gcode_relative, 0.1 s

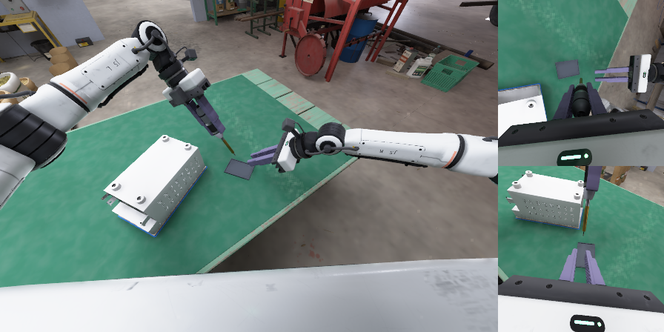R 499 -38 136, 32 67 -67, 90 -43 -1, 20. L 556 79 228, -19 -46 -87, -32 -81 50, 30. Base. Camera 143 -4 593, 58 -3 -81, -5 -100 0

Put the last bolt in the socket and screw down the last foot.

T1 G91 G1 X-0.5 Y-0.4 Z0.2
T2 G91 G1 X7.6 Y18.6 Z6.2 A2.6 B-0.5 C2.0 S0.0
